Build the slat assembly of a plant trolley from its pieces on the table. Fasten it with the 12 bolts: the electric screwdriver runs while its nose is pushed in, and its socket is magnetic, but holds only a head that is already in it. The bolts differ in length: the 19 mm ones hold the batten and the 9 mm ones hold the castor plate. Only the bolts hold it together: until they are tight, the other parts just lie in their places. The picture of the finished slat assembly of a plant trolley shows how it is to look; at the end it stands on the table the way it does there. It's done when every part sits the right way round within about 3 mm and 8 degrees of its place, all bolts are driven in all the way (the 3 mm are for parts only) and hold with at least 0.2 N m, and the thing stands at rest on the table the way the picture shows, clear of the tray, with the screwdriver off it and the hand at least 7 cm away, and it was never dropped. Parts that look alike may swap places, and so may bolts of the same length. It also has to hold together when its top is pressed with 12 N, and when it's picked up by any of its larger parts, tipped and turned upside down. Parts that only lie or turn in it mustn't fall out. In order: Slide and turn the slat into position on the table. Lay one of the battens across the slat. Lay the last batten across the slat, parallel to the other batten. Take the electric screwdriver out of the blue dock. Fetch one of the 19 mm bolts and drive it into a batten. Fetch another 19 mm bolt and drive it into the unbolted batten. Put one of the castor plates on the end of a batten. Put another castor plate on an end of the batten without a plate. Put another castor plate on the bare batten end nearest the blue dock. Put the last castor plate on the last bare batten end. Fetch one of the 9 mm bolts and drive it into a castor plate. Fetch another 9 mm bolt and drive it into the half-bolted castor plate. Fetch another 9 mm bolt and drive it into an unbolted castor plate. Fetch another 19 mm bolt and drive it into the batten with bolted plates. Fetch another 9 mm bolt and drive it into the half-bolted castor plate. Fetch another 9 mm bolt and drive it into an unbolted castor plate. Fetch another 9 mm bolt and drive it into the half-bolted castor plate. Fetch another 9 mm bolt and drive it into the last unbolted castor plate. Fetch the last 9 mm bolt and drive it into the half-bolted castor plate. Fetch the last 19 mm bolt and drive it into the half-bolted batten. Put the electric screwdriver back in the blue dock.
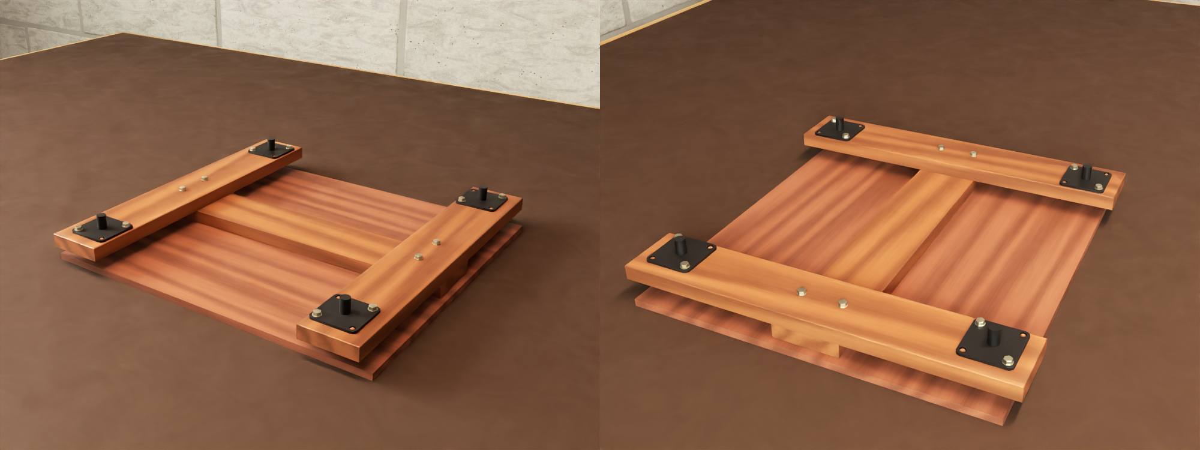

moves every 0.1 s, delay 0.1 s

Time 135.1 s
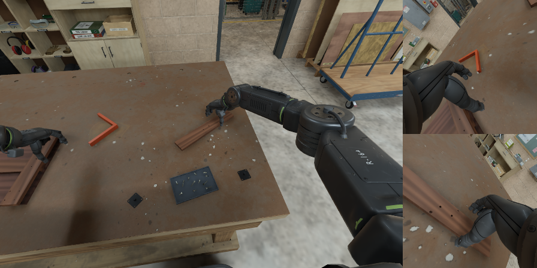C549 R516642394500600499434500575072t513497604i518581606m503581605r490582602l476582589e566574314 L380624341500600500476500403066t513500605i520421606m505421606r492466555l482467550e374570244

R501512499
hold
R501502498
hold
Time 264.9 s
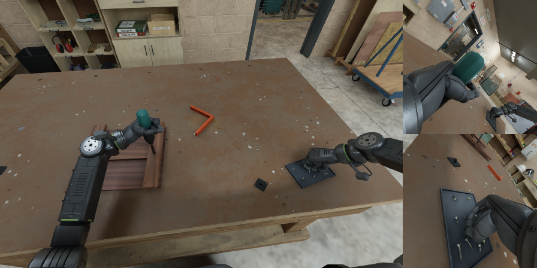C549 R600650335499600500409499543000t515534589i516545590m505537553r491536547l482535543e623565266 L471604349599497484484511402000t514475605i517469598m505464569r492468567l480469565e424621259

R499499500t500503499i500497499
R499497500
R499495500t500502499r500499500
R499492500m500500501r500499501l500499501
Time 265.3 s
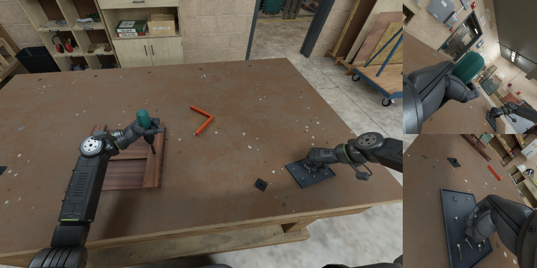C549 R600650335500600500409500542000t515534590i516545591m505537553r491536547l482535543e623565266 L471604349599497484484512402000t514475605i517469598m505464569r492468567l480469565e424621259

R499490500t500502499i500498498
R499487500i500498499m500500502r500500501
R499486500r500500501l501500501
R499485500
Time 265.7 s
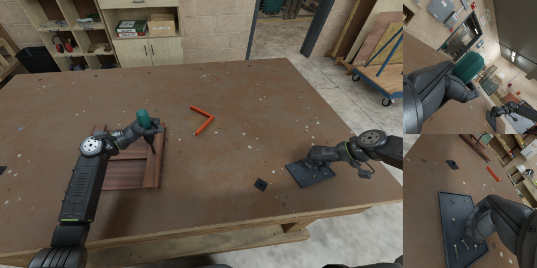C549 R600647335500600500409499542000t515534590i516545591m505537555r491535548l481534544e624564265 L471604349599497484484511402000t514475605i517469598m505464569r492468567l480469565e424621259

R499488500m500500501r500500501
hold
hold
hold
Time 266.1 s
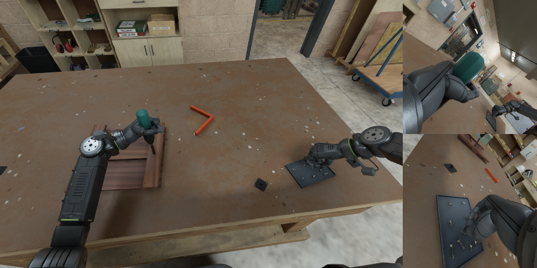C549 R600644335500600500409500543000t515534590i516545591m505537556r491535549l482535545e624563264 L471604349599497484484512402000t514475605i517469598m505464569r492468567l480469565e424621259

Rt500502500
hold
Rm500500501l500499501
hold
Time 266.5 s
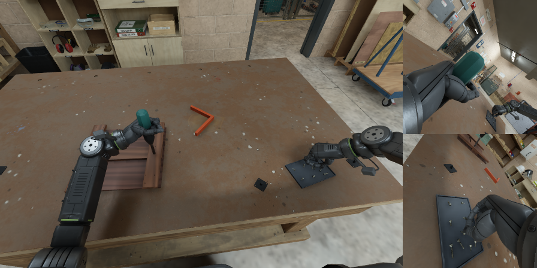C549 R600644335500600500409500542000t515534590i516545591m505537556r491535549l482535545e624562264 L471604349599497484484511402000t514475605i517469598m505464569r492468567l480469565e424621259

hold
Ri500497498
hold
hold
hold
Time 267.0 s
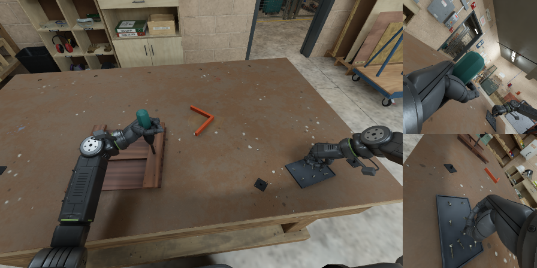C549 R600644335500600500409499542000t515534590i516545591m505537556r491535550l482534546e624562264 L471604349599497484484511402000t514475605i517469598m505464569r492468567l480469565e424621259

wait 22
R498498499 L499504500
R494495497i501497498 L501500502497500500500
R488492495 L504497505495500502500
R476491490500501500500 L508498510491499506500
R464493485500502500500 L513501514488499510500
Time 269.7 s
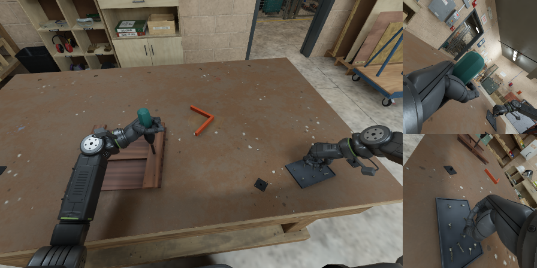C549 R598642334500600500410500543000t515534590i516545591m505537556r491535550l482534546e625562263 L472603350599498484484508402000t514475605i517469598m505464569r492468567l480469565e424621260

R455495481500502500500 L517505517485499513500
R451496479500503500500 L519508519483500514500
R450495479 L520511520482499516500
R449495479500503501500 L521512521482499516500
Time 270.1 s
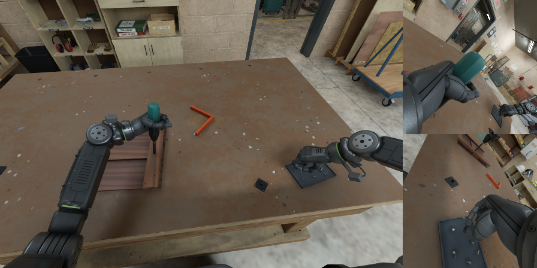C549 R585641329500600500411500545000t515534590i516545591m505537556r491535550l482534546e626560260 L477605355598509483484491402000t514475605i517469598m505464569r492468567l480469565e421617265

R448495480500503501500 L520512520482499517500
R447495481500503501500 L520509519481499517500
R447495482500503501500 L521503514481499516500
R448496483500503501500 L523499508481500515500
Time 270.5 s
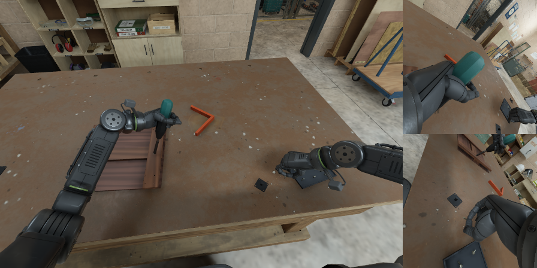C549 R569640323500600500412500548000t515534590i516545591m505537556r491535550l482534546e626560259 L484610361595522479487470406000t514475605i517469598m505464569r492468567l480469565e421611274

R447496484500504501500 L526498500480501514500
R446496485 L528501493480502513500
R445496485501504500500 L530506489479503513500e510481522
R445496486501504500500t501502499e487518527 L530510486479503512500e508480522
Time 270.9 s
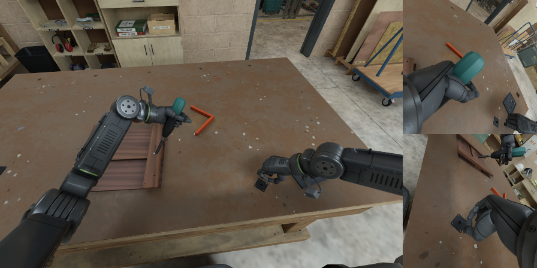C549 R553639319500600499414500551000t515534590i516545591m505537556r491535550l482534546e625563263 L492611361591530472491449415000t514475605i517469598m505464569r492468567l480469565e423605282

R445496487501504500500 L530514484479504512500e507477522
R445495489501504501500 L530517482479504512500e507475522
R445495491500504501500 L529521481479504511500e509475521
R444495493500505501500 L528524479479504511500e512476520
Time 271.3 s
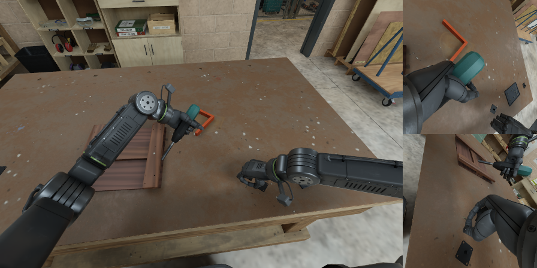C549 R536638315500600500416500554000t515534590i516545591m505537556r491535550l482534546e621569272 L502616355586533461495429429000t514475605i517469598m505464569r492468567l480469565e426599289

R444495495500505500500 L525525479480504511500e515479518
R444496497501505500500i500498499 L523524480482503510500e518482516
R445497499501505500500 L518519484485503509500e517485513
R445497501501505500500t500502499i500499500 L513514487489502507500
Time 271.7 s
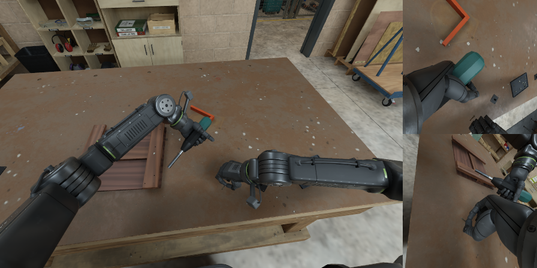C549 R518637314500600500419500558000t515534590i516544590m505537556r491535550l482534546e611578283 L510624349581532451500416446000t514475605i517469598m505464569r492468567l480469565e430592294

R446496503500505500500 L508507492
R508499498500499500500i500499500 L497496500502500500500
hold
R530501496
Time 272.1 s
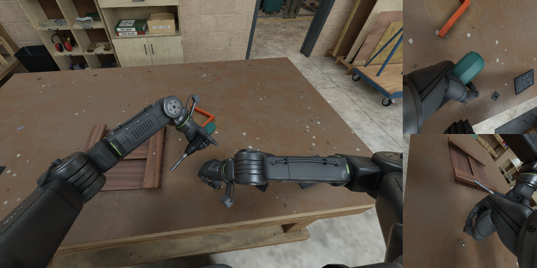C549 R510636315501600499421501561000t515535590i516544591m505537556r491535550l482534546e600586291 L513626347579531448503413451000t514475605i517469598m505464569r492468567l480469565e434590296

Rt500502499
hold
hold
hold
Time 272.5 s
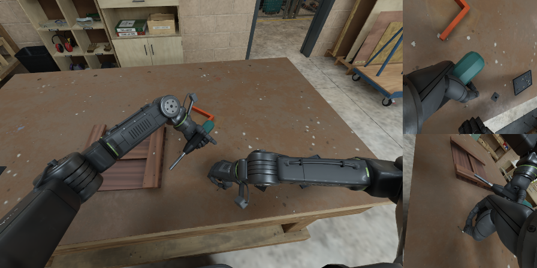C549 R514637314500600500420500559000t515535590i516544591m505537556r491535550l482534546e606582287 L511626348580532449502414449000t514475605i517469598m505464569r492468567l480469565e431590296

hold
hold
hold
hold
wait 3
